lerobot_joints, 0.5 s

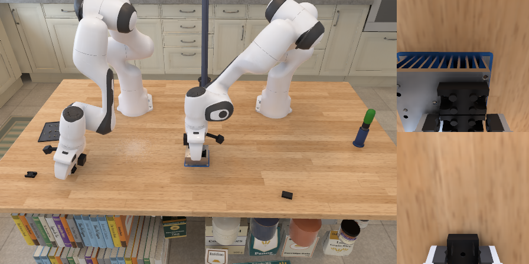R joints 12 32 -28 138 -8 11 -88, 520 -530 19, -3 -27 -96, -100 9 0, 28. L joints -2 40 44 123 -50 37 -192, 450 -26 54, 1 0 -100, 100 0 1, 44. Camera 1416 6 894, -79 -2 -61, -2 100 0
{"right_j1.pos": 12.5, "right_j2.pos": 31.9, "right_j3.pos": -27.8, "right_j4.pos": 138.2, "right_j5.pos": -8.4, "right_j6.pos": 11.4, "right_j7.pos": -88.2, "right_grip.pos": 35, "left_j1.pos": -2.3, "left_j2.pos": 40.3, "left_j3.pos": 44.4, "left_j4.pos": 123.0, "left_j5.pos": -50.0, "left_j6.pos": 36.5, "left_j7.pos": -191.7, "left_grip.pos": 54}

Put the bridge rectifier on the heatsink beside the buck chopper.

{"right_j1.pos": 21.3, "right_j2.pos": 25.2, "right_j3.pos": -31.9, "right_j4.pos": 142.6, "right_j5.pos": -11.1, "right_j6.pos": 14.9, "right_j7.pos": -82.8, "right_grip.pos": 23, "left_j1.pos": -2.6, "left_j2.pos": 39.8, "left_j3.pos": 44.9, "left_j4.pos": 123.2, "left_j5.pos": -49.6, "left_j6.pos": 36.8, "left_j7.pos": -191.9, "left_grip.pos": 54}
